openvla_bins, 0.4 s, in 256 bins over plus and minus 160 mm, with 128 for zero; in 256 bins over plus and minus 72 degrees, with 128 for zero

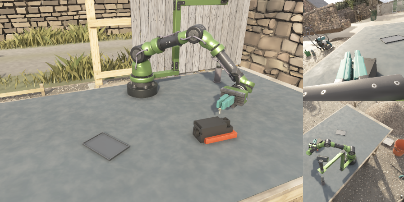R 258 12 838, -68 35 -65, -74 -27 62, 9. Camera 493, -1 -90 -43

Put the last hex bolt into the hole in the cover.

145 141 138 125 127 130 0
